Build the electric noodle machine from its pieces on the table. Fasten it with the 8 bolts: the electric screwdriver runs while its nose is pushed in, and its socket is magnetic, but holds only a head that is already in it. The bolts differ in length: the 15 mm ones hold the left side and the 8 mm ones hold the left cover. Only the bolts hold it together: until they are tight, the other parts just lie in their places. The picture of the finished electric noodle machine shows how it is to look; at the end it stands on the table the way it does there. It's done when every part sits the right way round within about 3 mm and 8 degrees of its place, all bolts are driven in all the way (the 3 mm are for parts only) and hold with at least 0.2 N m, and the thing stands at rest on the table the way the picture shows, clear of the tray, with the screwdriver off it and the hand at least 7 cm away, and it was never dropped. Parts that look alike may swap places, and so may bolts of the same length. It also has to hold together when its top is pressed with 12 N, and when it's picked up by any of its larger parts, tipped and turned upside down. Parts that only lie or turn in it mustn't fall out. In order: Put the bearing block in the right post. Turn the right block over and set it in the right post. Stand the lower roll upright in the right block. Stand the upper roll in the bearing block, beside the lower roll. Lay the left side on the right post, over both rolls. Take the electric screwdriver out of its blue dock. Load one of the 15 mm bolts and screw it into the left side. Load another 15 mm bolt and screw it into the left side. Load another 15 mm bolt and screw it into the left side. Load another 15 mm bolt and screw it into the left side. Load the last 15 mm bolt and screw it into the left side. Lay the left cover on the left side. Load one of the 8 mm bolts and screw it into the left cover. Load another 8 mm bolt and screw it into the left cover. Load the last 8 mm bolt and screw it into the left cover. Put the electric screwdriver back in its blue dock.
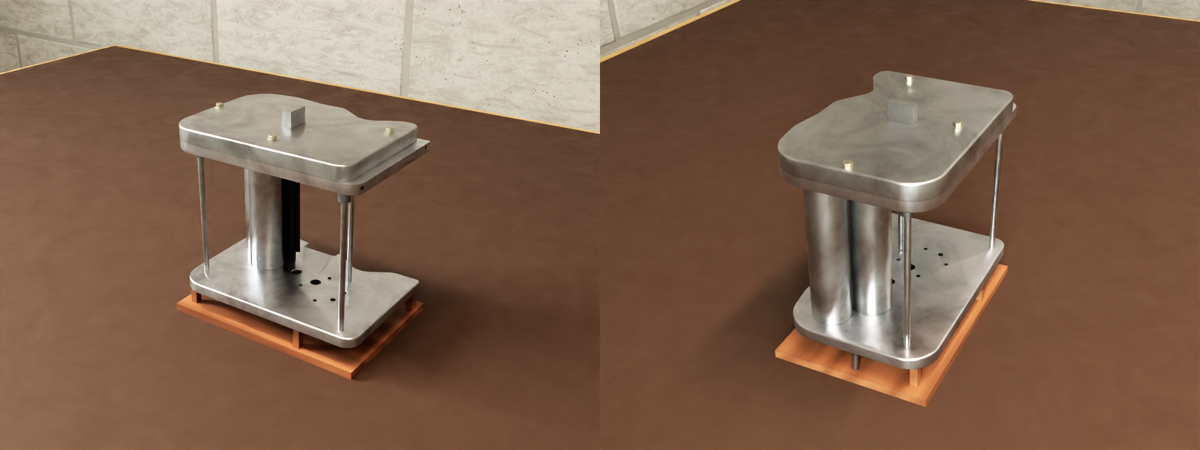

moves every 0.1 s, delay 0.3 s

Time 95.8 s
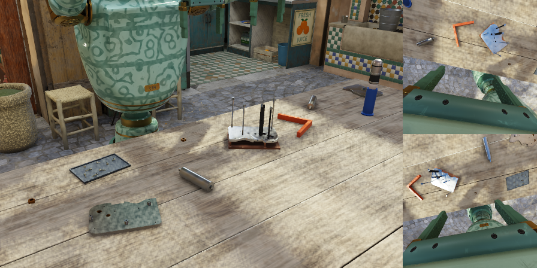C525 R500549525501600499418500443110e435494497 L556547575502600501417502444110e570516642

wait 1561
B495496500
B484489500
R497499501 L497498501 B473482500
B467477500
B466476500
B471480500
B482487500
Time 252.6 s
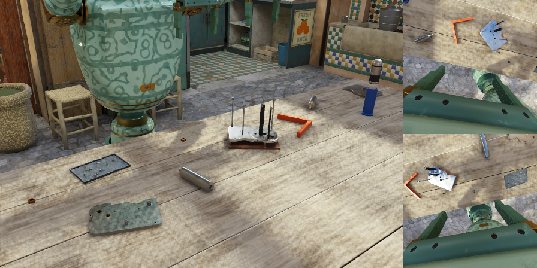C525 R488549529501600499418500443110e423494501 L545547579502600501417502444110e559516646

R502500500 L502501500
hold
hold
hold
hold
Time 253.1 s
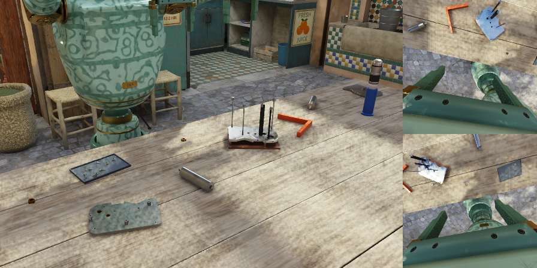C525 R479549532501600499418500443110e414494505 L535547583502600501417502444110e549516650

hold
hold
hold
hold
hold
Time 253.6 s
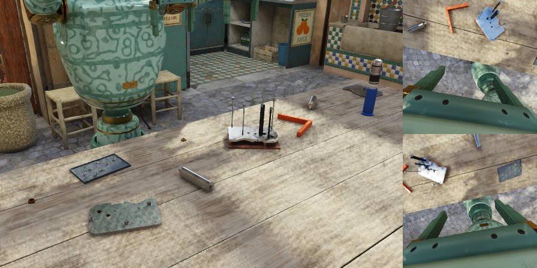C525 R479549532501600499418500443110e414494505 L535547583502600501417502444110e549516650

hold
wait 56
R497501499 L498502499500501500460
R492504495 L495508496500505500460
R484509489 L489516490501510499460
R474517481 L482525482501516499460
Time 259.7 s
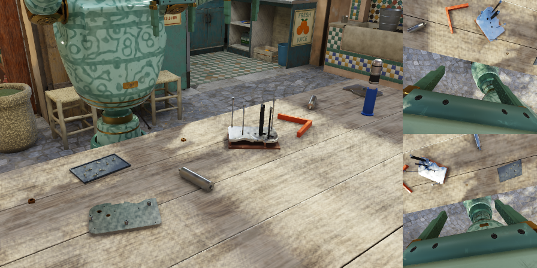C525 R479549532501600499418500443110e413494504 L535547582502600501417502444110e549516649

R466522476 L476532477501520499469
R462524473 L472537475501523498500
R461524473 L472539475501524498500
R460525472 L473541475501524499500
R461525472 L473541475502524500500
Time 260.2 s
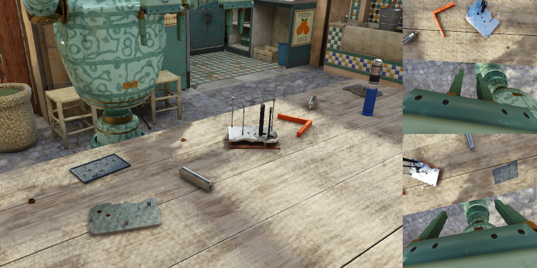C525 R465558522502600499418501443110e399499495 L525562573504600502404505472028e552520638

R462525472 L473541474502524499500
R462525472 L473540474501524499500
R461523473 L473539474501524500500
R461523474 L473539474502524500500e487534460
R463523474 L474541474502524499500
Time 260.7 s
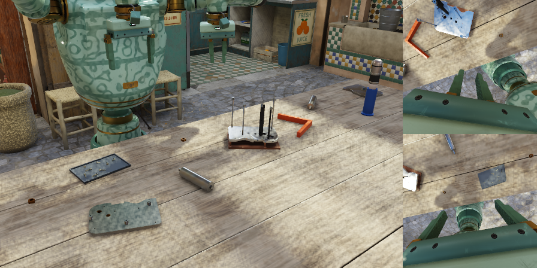C525 R446571509502600499418501443110e376508487 L512582561507600504401507511028e551532615

R468521478 L474542474502523499500
R476515484 L473543474502523500500
R484510490 L474541475502523500500
R489506494 L476538476502522500500e473536474
R493503497 L479533479502519500500
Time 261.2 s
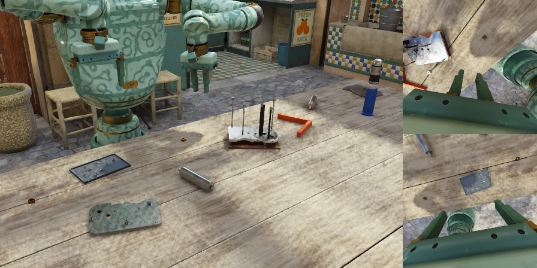C525 R427583496502600499418501443110e357515488 L498603547510599506415505552028e542550595

R496502498 L484527484501514500500
R498501499 L489522488500510500500
R499500500 L492521491500508499500
L493521492501507499500
L495520494500505500500
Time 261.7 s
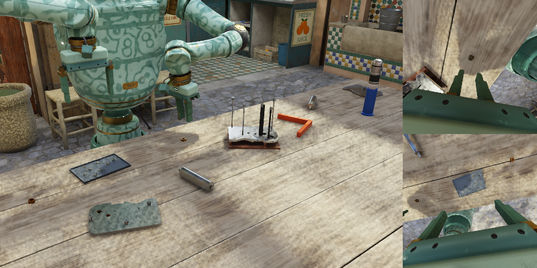C525 R423585493501600499418500443110e353517488 L487621537511599507437502578028e529564585

L497517497500503500500
L498513500
L499508501
L500505501
hold
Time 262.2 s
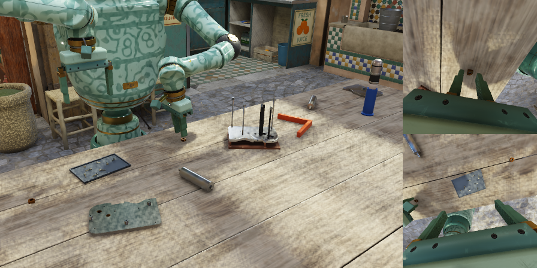C525 R422585493501600499418500443110e353517488 L484632533513599507445501583028e524570584

hold
hold
hold
hold
hold
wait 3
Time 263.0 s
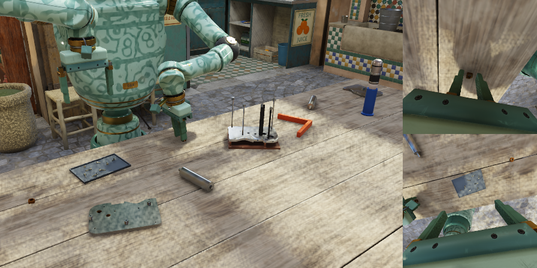C525 R422585493501600499418500443110e353517488 L484634534513599507445501583028e524571584

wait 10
L500502501
L500504502
L500505502
L500505501499500501500
L500504501
L500503501
L500502500
L500502500
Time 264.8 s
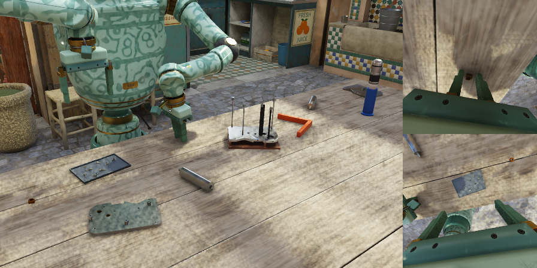C525 R422585493501600499418500443110e353517488 L484636534512599506445501583028e524573586

L499502500
L500500500
hold
hold
hold
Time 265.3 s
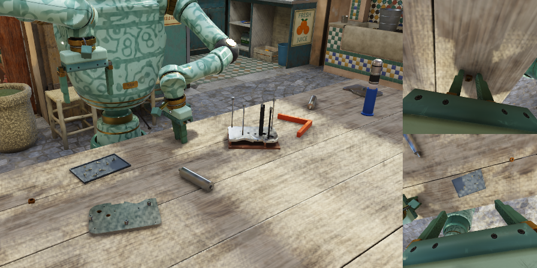C525 R422585493501600499418500443110e353517488 L484637534512599506445501583028e523573586

hold
hold
L499499500
L499498500
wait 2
L501499501500500500472
hold
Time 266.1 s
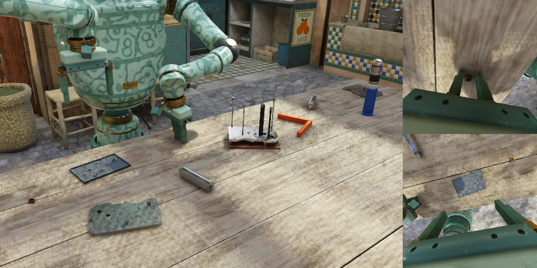C525 R422585493501600499418500443110e353517488 L484636534512599506445501583028e523573586

hold
hold
hold
hold
hold
hold
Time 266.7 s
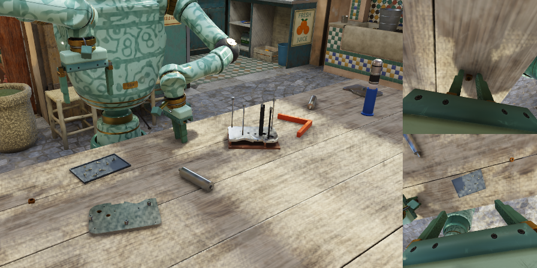C525 R422585493501600499418500443110e353517488 L484636534512599506445501583014e524573586

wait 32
L499498500
L499492500
L500484500500499500500
L505475500499493500500
L510469499498486499500
L516468500497478499500
L520470500497471500500
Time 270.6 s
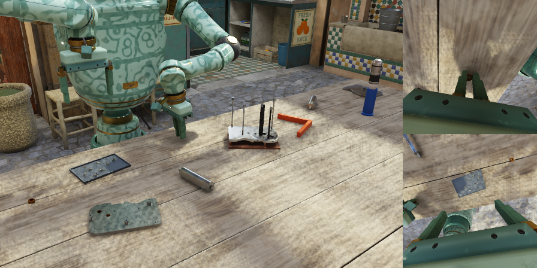C525 R422585493501600499418500443110e353517488 L485628534511599505439503579014e526569585

L522472500496467500500
L523474499496466500500
L524475498496466500500
L523476498496466500500e513481509
L524477498497466500500
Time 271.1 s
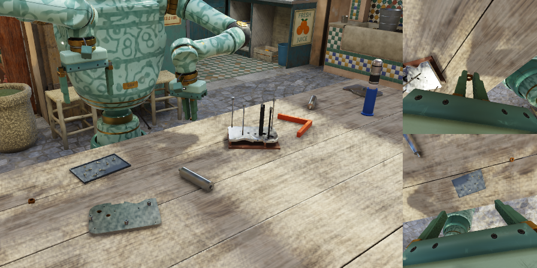C525 R422585493501600499418500443110e353517488 L497613533509599504406507534014e535556588

L525479498497466500500
L525481498497466500500
L524482498497466500500
L526483499497466501500
L527484499497466501500
